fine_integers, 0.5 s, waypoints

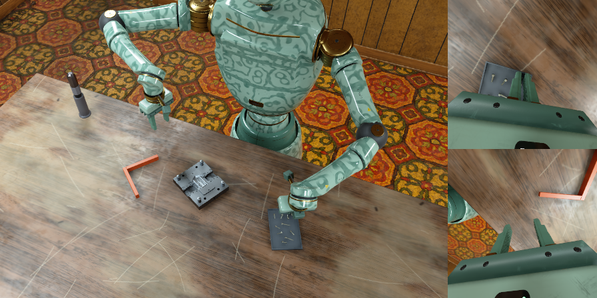R 427 -260 123, 0 0 -100, 94 -35 0, 47. L 518 270 18, -29 -18 -94, -51 86 0, 7. Base. Camera 1304 407 1279, -57 -27 -77, -41 91 -2
42652,-25988,12280,25796,17924,57,4666,51796,27016,1779,7363,-27050,1361,664,0,0,0

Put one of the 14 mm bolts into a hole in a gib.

42717,-25667,12271,25677,18176,61,1466,51786,27011,1777,7355,-27051,1355,0,-11,-20,-1
